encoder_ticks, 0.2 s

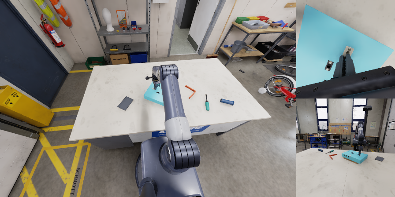R joints 0 76 43 0 60 80, 687 2 83, 0 0 -100, 98 18 0, 5. Torso joints 586. Base. Head -6 54. Camera 15 146 842, 58 -6 -81, -10 -99 0
2046,2913,2542,2046,2730,2953,5,586,0,0,2048,1981,2662

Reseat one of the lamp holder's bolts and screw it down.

2045,2912,2543,2050,2732,2948,0,586,0,0,2048,1980,2662
